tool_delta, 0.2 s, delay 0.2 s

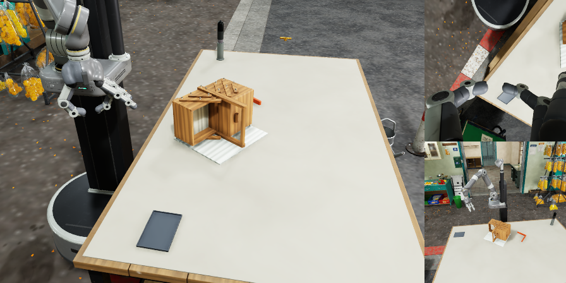R -367 561 1010, 1 100 0, 91 -1 40, 27, tips 0 -26 158, 30 125 157, 0 24 160, -30 125 157. Base. Camera 855, 0 55 84, 100 0 0

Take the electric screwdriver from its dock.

R500499499500500500501t500500500i500501499m500500500 B382502478
